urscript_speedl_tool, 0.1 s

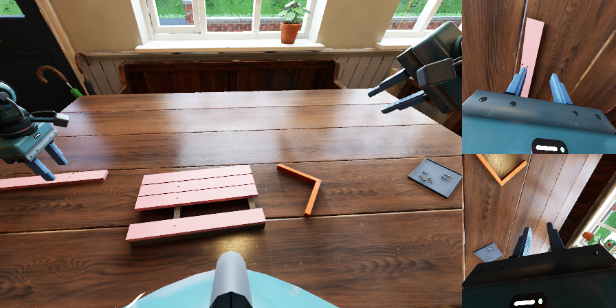R 297 159 337, -12 76 63, -61 -56 56, 32. L -475 360 342, 0 100 0, 14 0 -99, 48. Base. Head 0 42. Camera 436, 0 67 74, 100 0 0

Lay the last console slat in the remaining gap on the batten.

speedl(in_tool([0.000, 0.000, 0.000, 0.00, 0.00, 0.00]), a=5) # right
rq_move(182) # right
speedl(in_tool([-0.211, -0.048, 0.010, 0.00, 0.00, 0.00]), a=5) # left
rq_move(143) # left
set_base([0.000, 0.000, 0.00])
set_head([0.00, 0.00])
